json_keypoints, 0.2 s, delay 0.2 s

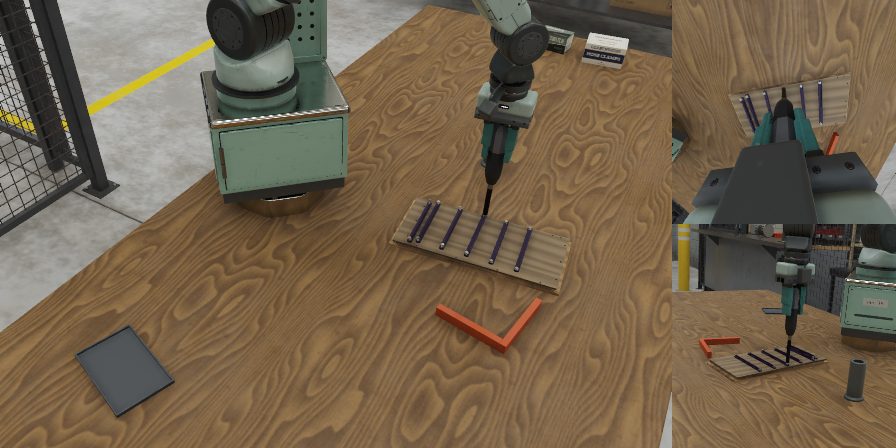R 207 381 173, -1 2 -100, 62 79 1, 30. Camera 1068 -148 809, -74 19 -65, 24 97 1
{"arm": {"points": [208.0, 377.9, 293.2, 191.7, 361.0, 172.8, 222.6, 400.3, 173.5]}}

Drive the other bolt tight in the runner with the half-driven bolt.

{"arm": {"points": [208.3, 378.1, 295.2, 200.5, 371.1, 175.2, 212.9, 386.8, 175.2]}}
